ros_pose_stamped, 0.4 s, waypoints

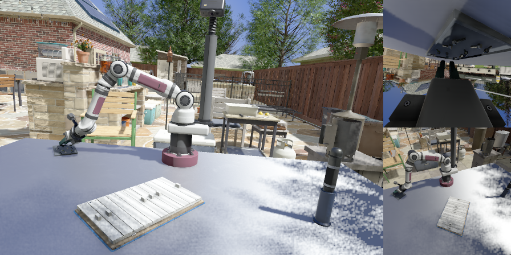R -47 -579 30, -48 -72 -51, 83 -55 0, 11. Camera 1064 57 396, -98 -1 -21, -3 100 7
pose: {position: {x: -0.0465, y: -0.5795, z: 0.0296}, orientation: {x: 0.764, y: 0.411, z: -0.438, w: 0.235}}
gripper: {position: 0.0107}

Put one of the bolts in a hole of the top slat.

pose: {position: {x: -0.0490, y: -0.5819, z: 0.0125}, orientation: {x: 0.758, y: 0.422, z: -0.435, w: 0.241}}
